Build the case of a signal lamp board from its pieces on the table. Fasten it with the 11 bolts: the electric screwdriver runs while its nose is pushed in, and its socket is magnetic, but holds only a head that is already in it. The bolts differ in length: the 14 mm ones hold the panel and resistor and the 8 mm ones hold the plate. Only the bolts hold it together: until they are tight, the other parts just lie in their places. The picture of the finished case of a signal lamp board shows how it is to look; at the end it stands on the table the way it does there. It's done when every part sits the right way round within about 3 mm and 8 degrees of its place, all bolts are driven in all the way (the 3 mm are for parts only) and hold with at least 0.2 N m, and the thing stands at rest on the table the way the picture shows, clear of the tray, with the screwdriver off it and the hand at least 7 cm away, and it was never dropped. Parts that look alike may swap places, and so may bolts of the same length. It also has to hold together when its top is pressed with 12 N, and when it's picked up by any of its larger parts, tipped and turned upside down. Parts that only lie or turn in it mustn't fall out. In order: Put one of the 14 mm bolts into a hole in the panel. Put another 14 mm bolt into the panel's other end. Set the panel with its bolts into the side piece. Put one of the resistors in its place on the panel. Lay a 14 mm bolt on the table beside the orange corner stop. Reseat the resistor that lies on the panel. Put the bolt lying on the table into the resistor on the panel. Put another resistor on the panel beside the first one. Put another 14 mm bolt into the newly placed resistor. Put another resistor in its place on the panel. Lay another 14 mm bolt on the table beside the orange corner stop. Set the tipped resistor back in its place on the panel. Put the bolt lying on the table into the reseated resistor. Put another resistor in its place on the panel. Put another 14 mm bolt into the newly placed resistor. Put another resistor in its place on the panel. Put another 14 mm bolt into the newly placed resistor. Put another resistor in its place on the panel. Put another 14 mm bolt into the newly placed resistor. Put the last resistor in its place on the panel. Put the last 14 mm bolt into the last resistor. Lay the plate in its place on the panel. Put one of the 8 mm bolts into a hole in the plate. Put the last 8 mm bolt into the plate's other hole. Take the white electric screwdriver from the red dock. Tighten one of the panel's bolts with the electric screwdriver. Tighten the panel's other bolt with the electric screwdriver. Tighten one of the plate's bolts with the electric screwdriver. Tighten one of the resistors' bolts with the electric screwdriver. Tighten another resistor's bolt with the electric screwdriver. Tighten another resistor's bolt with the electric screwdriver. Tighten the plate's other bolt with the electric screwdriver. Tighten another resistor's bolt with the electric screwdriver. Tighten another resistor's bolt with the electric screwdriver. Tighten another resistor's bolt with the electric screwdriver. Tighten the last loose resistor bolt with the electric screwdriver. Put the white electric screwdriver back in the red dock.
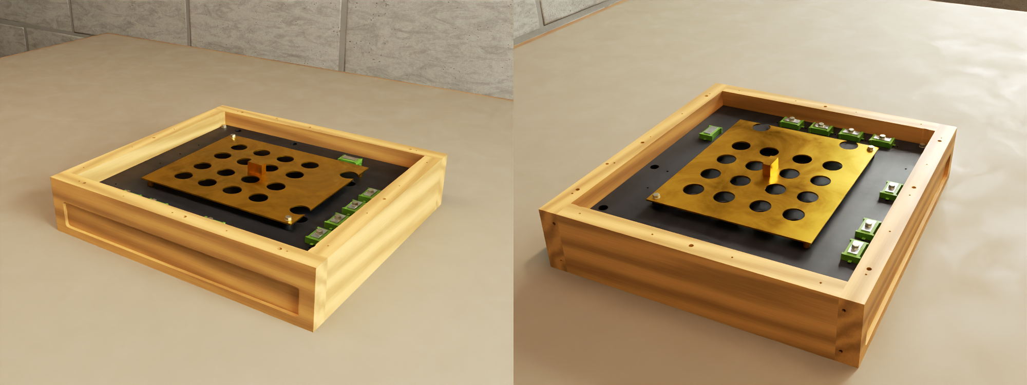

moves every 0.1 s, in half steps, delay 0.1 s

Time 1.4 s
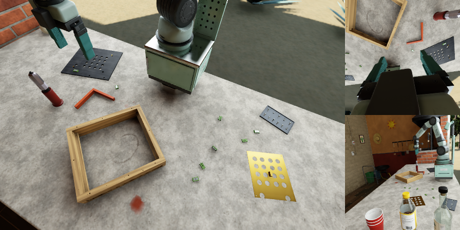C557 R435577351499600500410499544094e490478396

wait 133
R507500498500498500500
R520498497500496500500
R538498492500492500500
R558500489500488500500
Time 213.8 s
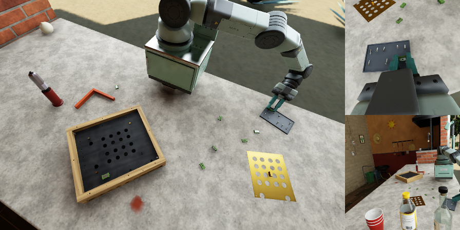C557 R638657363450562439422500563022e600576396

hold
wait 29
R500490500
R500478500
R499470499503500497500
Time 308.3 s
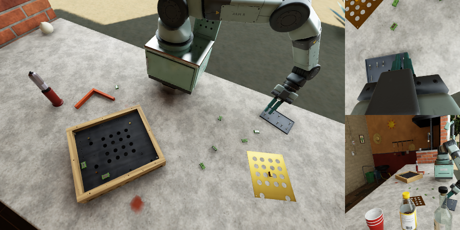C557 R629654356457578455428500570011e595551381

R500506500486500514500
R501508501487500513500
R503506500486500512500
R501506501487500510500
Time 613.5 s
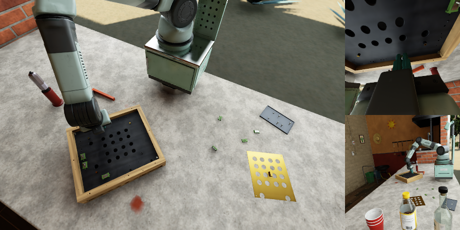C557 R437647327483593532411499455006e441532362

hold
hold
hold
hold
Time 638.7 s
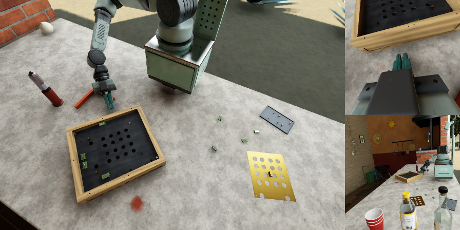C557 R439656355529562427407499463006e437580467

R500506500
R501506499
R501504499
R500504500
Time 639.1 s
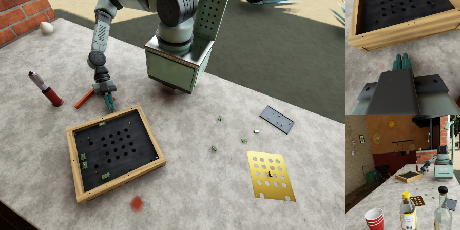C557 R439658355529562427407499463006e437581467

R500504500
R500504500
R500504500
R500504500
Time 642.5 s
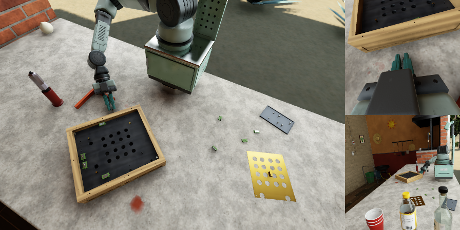C557 R439657355529562427407499463011e437580467

R501478499533498512500
R503492500540496516500
R501498499533496515500
R499502499524498512500
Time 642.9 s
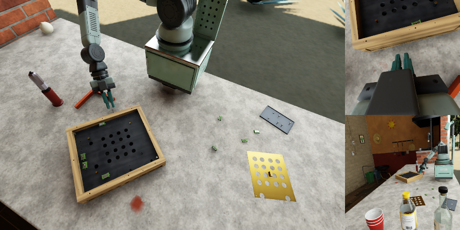C557 R440652354524579443408500461011e426549446

R499504501514498505500
R499502499507498504500
hold
hold
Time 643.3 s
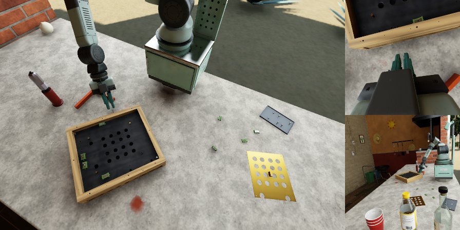C557 R440653354519586453408499460011e425535428

hold
hold
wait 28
R501502501497500497500
R501504501491500494500
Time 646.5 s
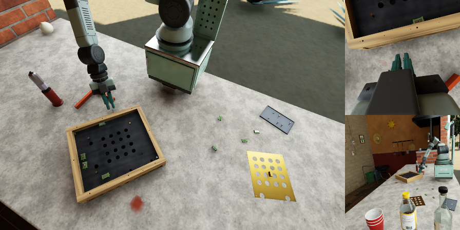C557 R440653354519586454409499459011e425535427

R500506500486500492500
R500506500483498492500
R499506501483498492500
R500506500483498492500
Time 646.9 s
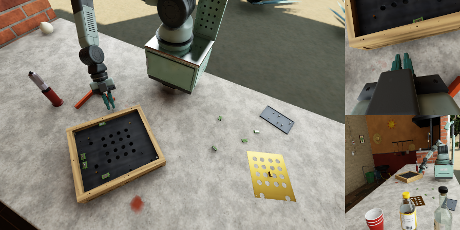C557 R440654354525580445409500459011e425548442

R500506500481498493500
R499506501481498493500
R499506501483498492500
R500506500486498492500
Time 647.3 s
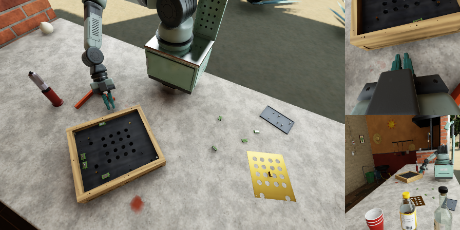C557 R439655355530570435409499458011e430566458

R500506500487500493500
R500504500490500496500
R500504500494500497500
R500506500496500499500
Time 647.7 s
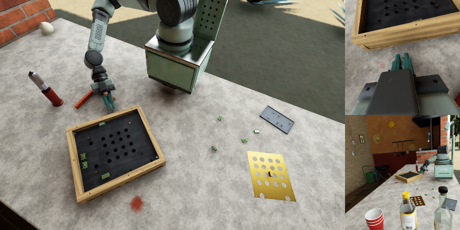C557 R439656355533563430410499457011e435579465

hold
R500504500
R500504500
R500506500
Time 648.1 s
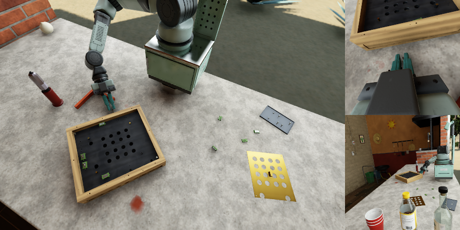C557 R439657355533562429410499457011e437582466

R500506500
R500504500
R500504500
R500506500
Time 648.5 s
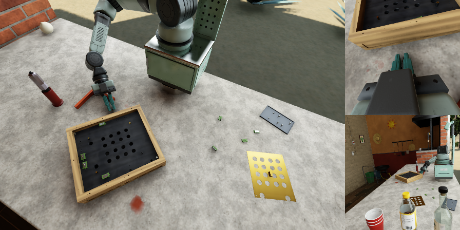C557 R439658355533562429410499457011e437583466

hold
R500500500
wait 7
R500500500500500500489
hold
hold
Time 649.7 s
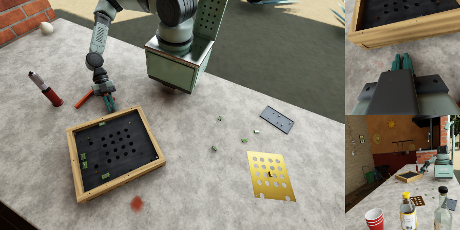C557 R439659355533562429410499457011e437583466

hold
hold
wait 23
R500496500
R500486500
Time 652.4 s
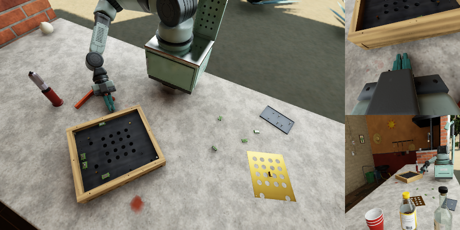C557 R439659355533562429410499457006e437583466

R500470500
R500452497503498500500
R498438490511498503500
R495432479524498507500
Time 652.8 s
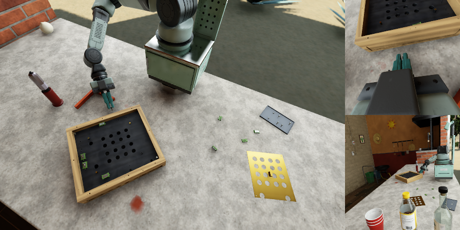C557 R439652355533563430410499457006e436577466

R494436466537496511500
R494448455547496515500
R493464449551496519500
R492478448551496522500e511368310
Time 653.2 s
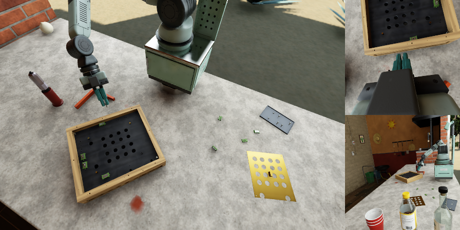C557 R438639348529581449411504455006e426543443

R493488446550498526500
R493498446550498529500e542430315
R495506448549498530500
R499518452543500530500
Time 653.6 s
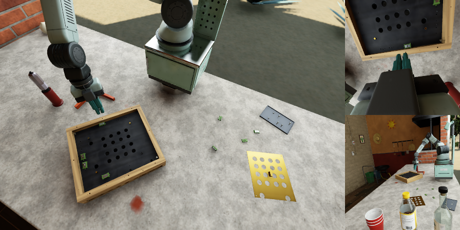C557 R437636336513598484411505455006e431520402

R501526459533500526500
R500526477520500517500e519522429
R501522490510500507500
R500514497
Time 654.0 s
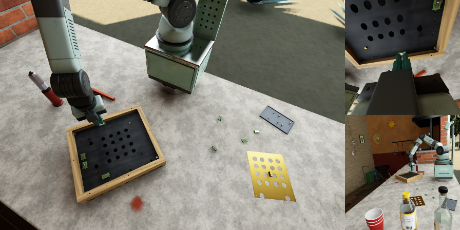C557 R437641327495599509410500456006e439521376

R501508499
R500504500500500500500
hold
hold
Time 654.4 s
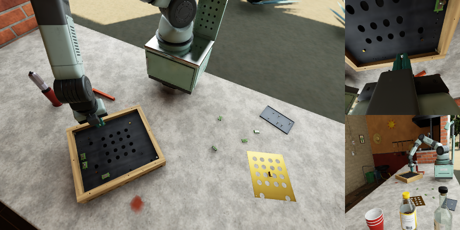C557 R437643327494599511410500456006e439523374

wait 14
R501504501
R500508503
R499510501
R499510501
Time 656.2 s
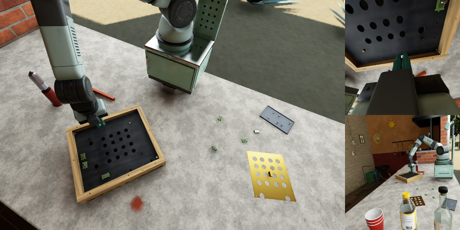C557 R437643327495599511410500456006e439523374

R500508500
R500506500
R500508500
R500508500
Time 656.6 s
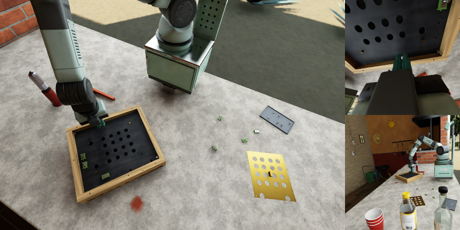C557 R437645327495599511410500456006e439524373

R500506500
R500504500
R499504501
R499504501
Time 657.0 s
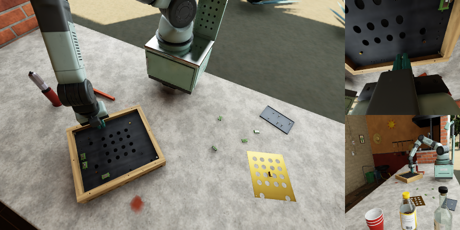C557 R437647327495599511410500456006e438525372

R499504504501500501500
hold
R499502504
R497502506
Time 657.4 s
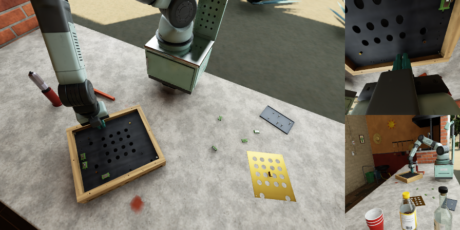C557 R437647327494599511410499456006e439525372

R497504506507500504500
R497504503516500507500
R497506503523500511500
R500506503526500514500
R501504499524500512500
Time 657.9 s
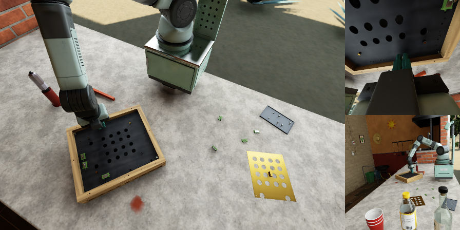C557 R436648328490597520410500456006e441527367

R500504497524500512500
R501504499519500510500
hold
hold
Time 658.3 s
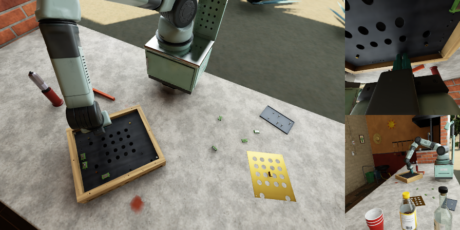C557 R437648327482591536410499456006e446531357

hold
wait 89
R500500497
R501496496
R501492496
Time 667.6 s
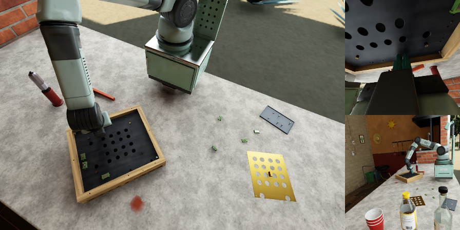C557 R437649327481591536410499456006e446531357

R501486496
R503484494
R504482496
R503482497
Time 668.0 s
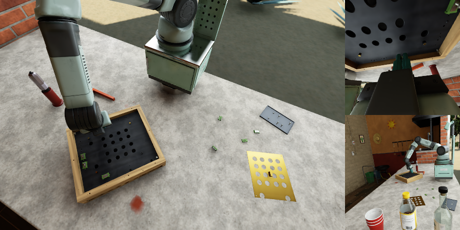C557 R437646326481591536410499456006e447530357

R503484497
R501490499
hold
hold
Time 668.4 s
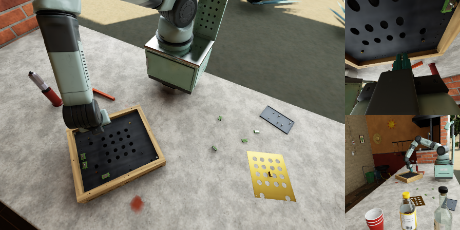C557 R438643326481591536410499456006e447527358

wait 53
R500492500
R500480500499500499500
R499470510489502492500e484470543
R499464524476502482500
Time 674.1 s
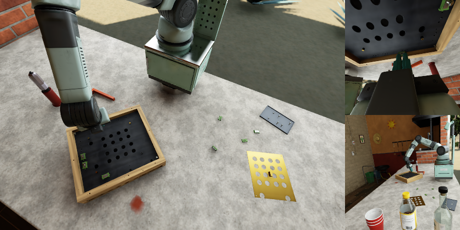C557 R438640326482592535410500456006e448526358

R498470534464502474500
R499480541457504470500
R501492545450504468500
R502500544447504468500
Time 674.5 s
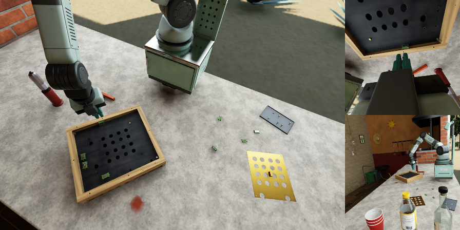C557 R438634334502600507410505457006e440516380

R505506541447504471500
R504512542446504473500e448562675
R505520541444504477500
R506526539444504480500
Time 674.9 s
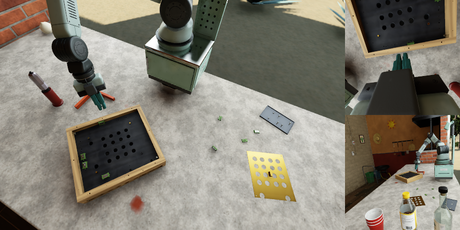C557 R438636343521592468410506457006e430522414

R508540541444506480500
R509554537447506483500
R509562528459504488500e536674627
R505562518474504495500
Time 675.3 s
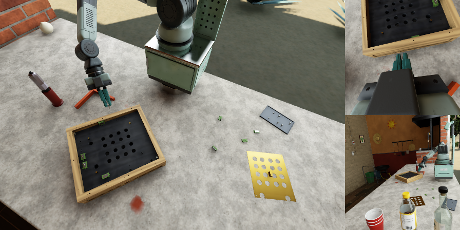C557 R440646351530569434409501459006e429556454

R502552510487502496500
R501538504
R500522503499500501500
R501510501
